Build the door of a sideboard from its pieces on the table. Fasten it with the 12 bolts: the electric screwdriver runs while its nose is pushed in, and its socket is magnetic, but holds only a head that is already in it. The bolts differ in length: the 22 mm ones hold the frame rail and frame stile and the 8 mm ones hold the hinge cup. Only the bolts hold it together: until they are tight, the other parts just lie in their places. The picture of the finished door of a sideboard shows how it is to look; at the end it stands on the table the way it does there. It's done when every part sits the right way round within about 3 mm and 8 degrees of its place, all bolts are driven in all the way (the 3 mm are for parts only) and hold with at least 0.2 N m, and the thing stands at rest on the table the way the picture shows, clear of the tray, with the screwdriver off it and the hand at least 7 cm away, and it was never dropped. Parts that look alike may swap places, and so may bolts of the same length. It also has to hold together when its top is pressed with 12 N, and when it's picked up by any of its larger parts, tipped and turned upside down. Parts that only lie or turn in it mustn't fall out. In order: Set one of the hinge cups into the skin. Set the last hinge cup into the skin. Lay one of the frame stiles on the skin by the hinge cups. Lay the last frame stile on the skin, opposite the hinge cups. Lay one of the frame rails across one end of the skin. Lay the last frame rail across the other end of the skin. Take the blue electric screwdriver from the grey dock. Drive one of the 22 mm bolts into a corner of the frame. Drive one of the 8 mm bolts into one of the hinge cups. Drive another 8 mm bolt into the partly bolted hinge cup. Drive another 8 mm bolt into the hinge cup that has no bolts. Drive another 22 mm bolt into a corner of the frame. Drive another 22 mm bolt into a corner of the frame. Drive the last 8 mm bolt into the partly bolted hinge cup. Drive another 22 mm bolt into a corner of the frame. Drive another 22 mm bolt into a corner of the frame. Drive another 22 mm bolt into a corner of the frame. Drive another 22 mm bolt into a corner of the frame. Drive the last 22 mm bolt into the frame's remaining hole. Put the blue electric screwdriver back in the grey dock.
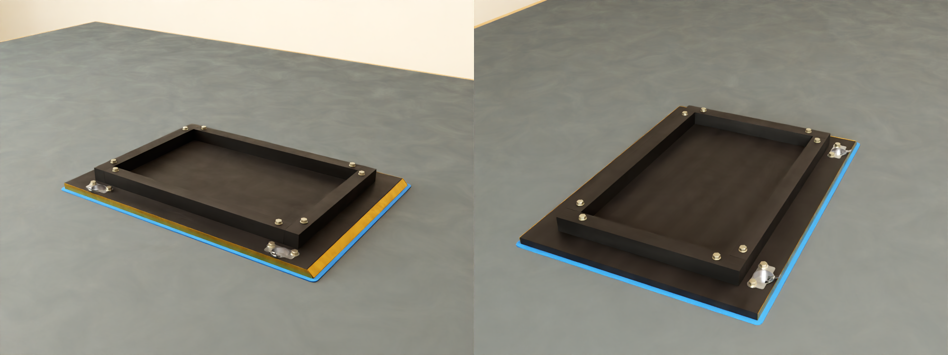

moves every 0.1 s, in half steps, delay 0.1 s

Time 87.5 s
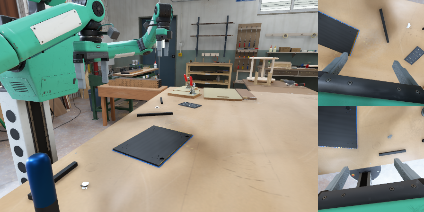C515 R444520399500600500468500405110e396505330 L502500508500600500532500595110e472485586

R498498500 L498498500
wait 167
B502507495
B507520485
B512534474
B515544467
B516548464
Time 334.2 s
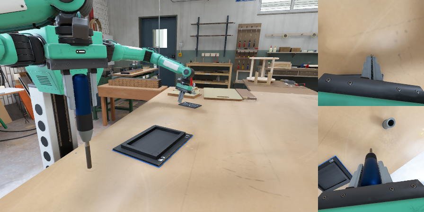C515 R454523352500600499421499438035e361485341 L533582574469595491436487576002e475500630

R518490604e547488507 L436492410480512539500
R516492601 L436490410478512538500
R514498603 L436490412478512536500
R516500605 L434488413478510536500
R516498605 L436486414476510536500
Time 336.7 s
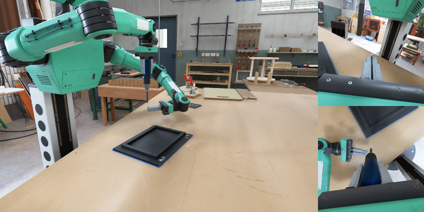C515 R482521495499600499421499439035e447470406 L481572502405505469469500595002e495529595

R502514529 L496498497
R496514507
R496508499
L498498500
hold
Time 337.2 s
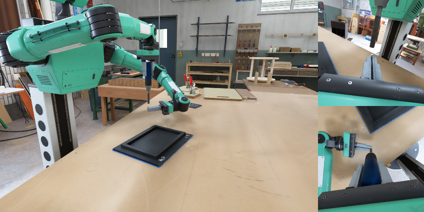C515 R483525501500600500421500438035e450472414 L481572502405505469469500595002e495530594

hold
hold
R496496497
hold
hold
hold
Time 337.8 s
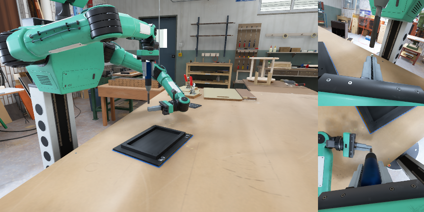C515 R483525501500600500421500438035e450472414 L481572502405505469469500595002e495530594

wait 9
R496500499
R495508503
R493510505
R493508505
R493506503
R494506501
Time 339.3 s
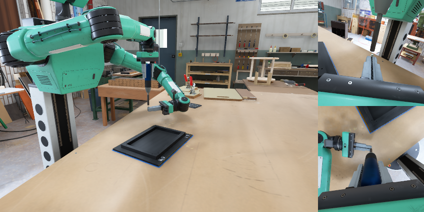C515 R482527502500600500421500439035e451473415 L481572502405505469469500595002e495530594

R496504499
R498502500
R498504500
R496508497
R496514497
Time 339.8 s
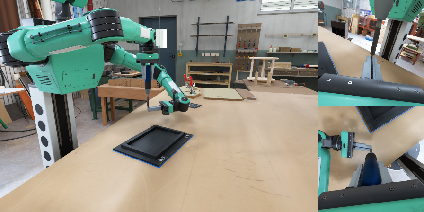C515 R482529502500600500421500438035e451474415 L481572502405505469469499595002e495530594

R496518499
R496516499
hold
L498490500498500502500
hold
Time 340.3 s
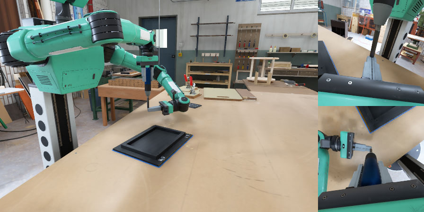C515 R482532502500600500421500438035e451476414 L481573502405506470469500595000e495529594

R498502500
R498498498
R498494500
hold
hold
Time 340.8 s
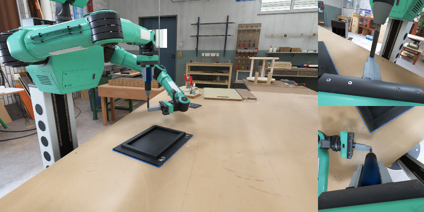C515 R482531502500600500421500438035e451475415 L481572502405506469469500595000e495529595

R498500498
hold
hold
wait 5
L496496499500500500514
L496496499500500500508
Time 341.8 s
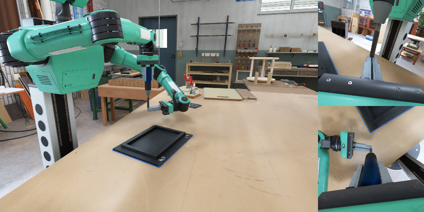C515 R482531502500600500421500438035e451475415 L481572502405506469469500595002e495530595

L498496500
hold
R496496499
L502498500
L508498502
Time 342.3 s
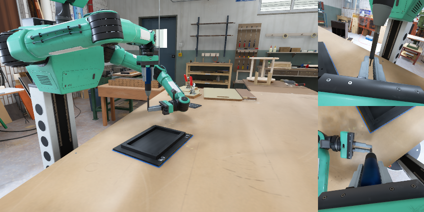C515 R482532502500600500421500438035e451475415 L481572502405506469469500595011e495529595

L517496507
R495494497 L527494516
R491492496 L544498537508500489500
R492488498 L556506558519498477500
R493486496 L561510573523498468500e502452533
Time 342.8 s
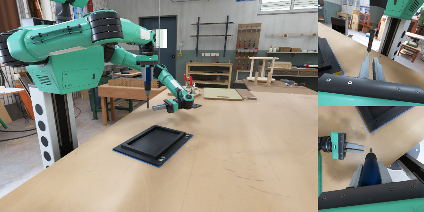C515 R482531502500600500421500438035e451475414 L490572508406512469469498595009e496528595

R494488491e495492493 L562512578523498466500
R498490477 L562508580525496466500
R505494464 L561506582525496466500
R509498457 L562506580525496468500
R512500451 L564504578523494466500
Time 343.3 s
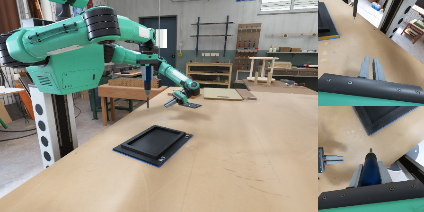C515 R482530497500600500421500438035e449474410 L509575530416547473463487592009e494515606

R514500450 L564506580523492466500e486464528
R515498448 L563506584523492466500
R515498448 L563506584521492465500
R515498448 L565504582521492465500
R515498448 L565504582521490465500
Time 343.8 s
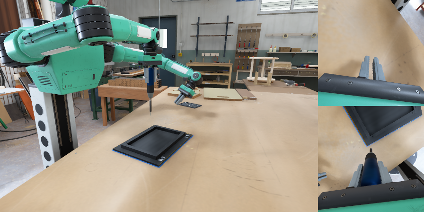C515 R487531483500600500421500438035e446475400 L527577553438576480451483585009e489507615

R515498448 L565506580520490463500
R510502459 L565504580520490463500
R505508475 L567502583519488465500e487484516
R500510488 L569502583517488465500
R499508496 L569502583516488462500
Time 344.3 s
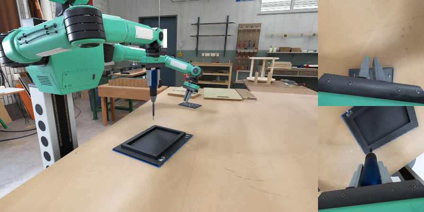C515 R490533472500600500421500438035e442477392 L547579575469595490437487576009e484502621

R496506499 L567500581516488462500
R496506501 L566496577515488464500
R496504499 L548504556512492472500
R498502500 L524518533505494483500
R498500500 L508520512502498492500
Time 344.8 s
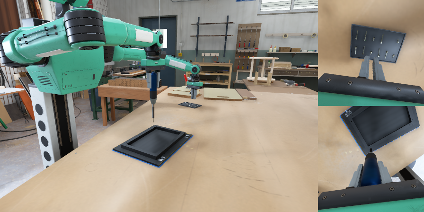C515 R490535472500600500421500438035e442479392 L564580595499600500428499569009e480501626

L500514502
R496496497 L496508497
hold
hold
hold
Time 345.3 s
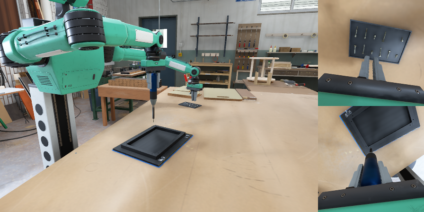C515 R490536472500600500421500438035e442479392 L565583595501600500427500569009e480501626

hold
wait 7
R498502500
R498512502
R498516502
R498518502
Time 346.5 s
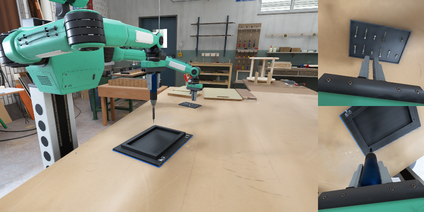C515 R490538472500600500421500438035e442480392 L565583595501600500427500569009e480501626

R498514500
R496508499
hold
R496498499
hold
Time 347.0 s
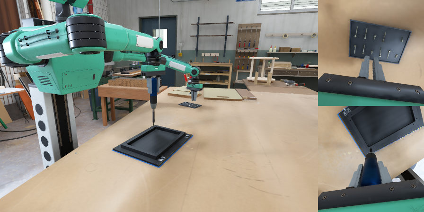C515 R490542472500600500421500438035e443482392 L565583595501600500427500569009e480501626

R498498498
hold
hold
R498500500
R498502500
